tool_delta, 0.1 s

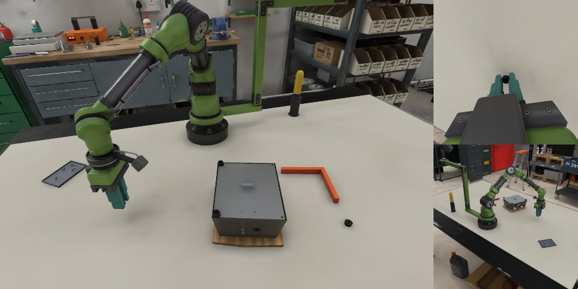R -263 444 423, 0 100 -1, 6 1 100, 16. Camera 505, -2 56 83, 100 4 0

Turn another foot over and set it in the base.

R468494462499500491495
